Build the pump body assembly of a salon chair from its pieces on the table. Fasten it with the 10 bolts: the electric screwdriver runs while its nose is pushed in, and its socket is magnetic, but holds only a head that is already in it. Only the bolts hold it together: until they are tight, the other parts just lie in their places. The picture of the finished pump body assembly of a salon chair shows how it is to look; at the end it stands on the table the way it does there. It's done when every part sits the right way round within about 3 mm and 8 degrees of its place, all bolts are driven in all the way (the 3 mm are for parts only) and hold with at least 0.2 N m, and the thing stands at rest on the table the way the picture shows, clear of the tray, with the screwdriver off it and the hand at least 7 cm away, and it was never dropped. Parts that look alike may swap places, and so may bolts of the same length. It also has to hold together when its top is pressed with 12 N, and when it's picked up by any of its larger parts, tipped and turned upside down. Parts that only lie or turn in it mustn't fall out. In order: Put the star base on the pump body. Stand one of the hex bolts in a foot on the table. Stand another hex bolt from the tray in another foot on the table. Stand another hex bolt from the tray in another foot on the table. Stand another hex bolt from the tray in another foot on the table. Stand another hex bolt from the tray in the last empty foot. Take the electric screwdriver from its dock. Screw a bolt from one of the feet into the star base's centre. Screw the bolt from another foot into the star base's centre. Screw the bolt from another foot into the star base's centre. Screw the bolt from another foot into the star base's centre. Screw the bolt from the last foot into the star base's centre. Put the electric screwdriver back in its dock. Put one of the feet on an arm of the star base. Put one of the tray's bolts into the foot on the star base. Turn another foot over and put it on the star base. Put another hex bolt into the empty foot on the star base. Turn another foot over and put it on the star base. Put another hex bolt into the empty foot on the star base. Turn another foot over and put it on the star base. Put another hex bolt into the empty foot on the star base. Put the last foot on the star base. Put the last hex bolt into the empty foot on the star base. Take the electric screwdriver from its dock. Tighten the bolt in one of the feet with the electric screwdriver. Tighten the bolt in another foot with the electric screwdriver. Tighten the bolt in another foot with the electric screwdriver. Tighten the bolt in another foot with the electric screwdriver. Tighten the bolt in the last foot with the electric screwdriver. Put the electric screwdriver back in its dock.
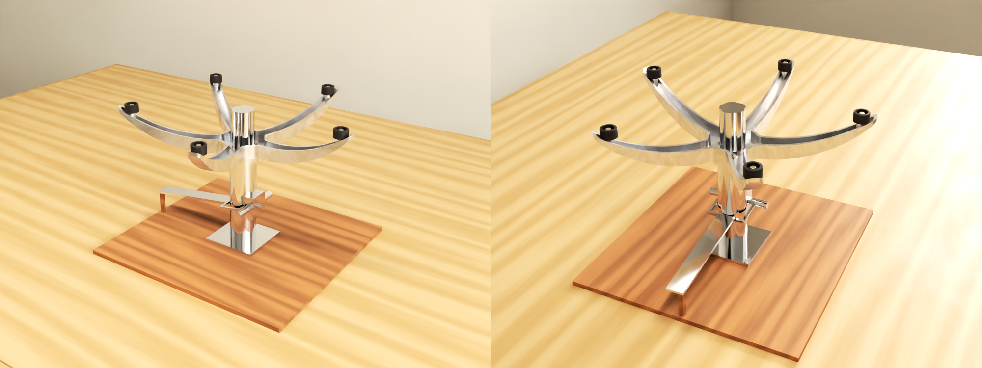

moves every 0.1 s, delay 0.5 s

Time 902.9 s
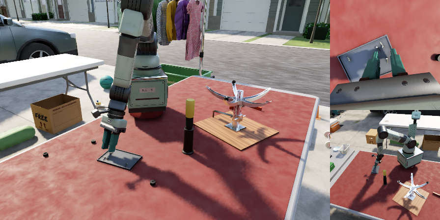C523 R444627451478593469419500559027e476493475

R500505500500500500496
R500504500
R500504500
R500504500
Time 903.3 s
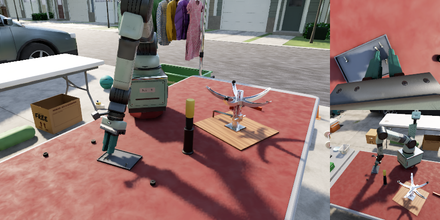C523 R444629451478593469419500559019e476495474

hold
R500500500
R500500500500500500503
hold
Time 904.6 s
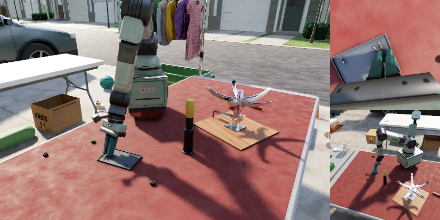C523 R444632451478593469419500559010e476498473

hold
hold
hold
hold
R501500500
hold
hold
R500500500500500500490
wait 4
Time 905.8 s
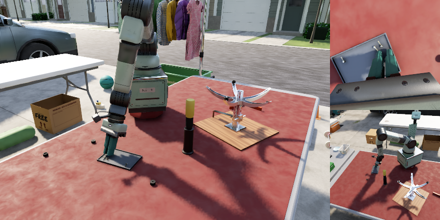C523 R444632451478593469419500559010e476498473

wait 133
R500497500
R499493500
R501487501
R503480502501500500500
R507471504502499500500
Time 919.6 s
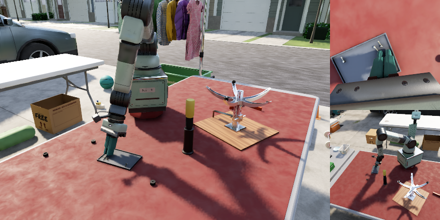C523 R444632451478593469419500559006e476498473

R510463505503498500500
R513457507503498499500
R516452509504498499500
R519451512505497500500
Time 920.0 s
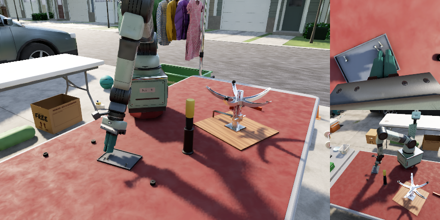C523 R445628452478593470419500559006e476495474

R521453515505496501500
R524454517506496501500
R526455518507496501500
R527458519507496502500e521474549
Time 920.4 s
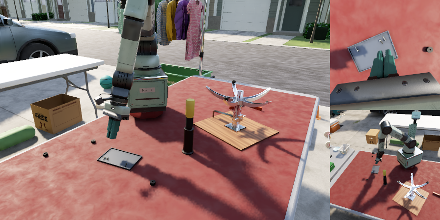C523 R449612454479594472418499557006e480481483

R529460521507495503500
R532462523507495505500
R533462523506495506500
R534464523506495507500
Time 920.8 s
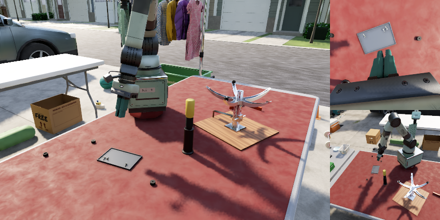C523 R458592461479595478415493552006e486464502

R533467523505495508500
R535469524504495510500
R538472526503494511500
R540474527502494512500
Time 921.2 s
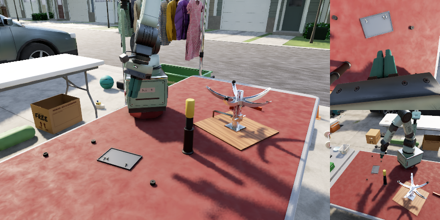C523 R470575470475596486412484545006e493454523

R541475528500494512500
R543478528498494513500
R543481528497493514500
R542485526495493513500
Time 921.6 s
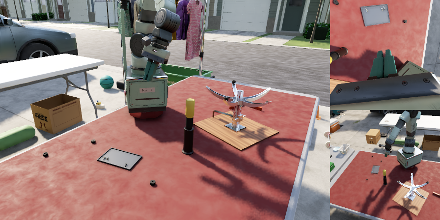C523 R484562480465593489412471537006e489449540

R544488524492493513500
R544490523490493513500
R543492524488492512500
R542495525487492511500
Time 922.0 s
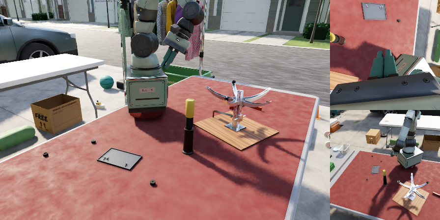C523 R501552492450585484415456530006e488448546

R541499524485491510500
R540502523484491508500
R539503522484491506500
R539504522484492504500
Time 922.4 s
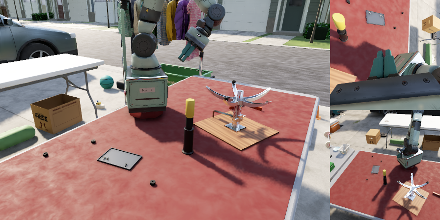C523 R519546502438572468421445528006e499450550

R539505522483491503500
R538506520483491502500
R537507520482490501500
R536507519483491499500
